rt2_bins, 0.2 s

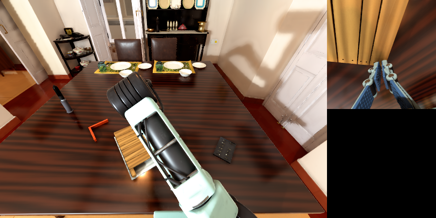R 654 200 75, 33 -17 -93, 50 86 2, 6. Base. Camera 4 134 689, 75 -1 -66, -1 -100 0

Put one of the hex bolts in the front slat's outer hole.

0 128 128 127 128 128 128 246 128 128 128
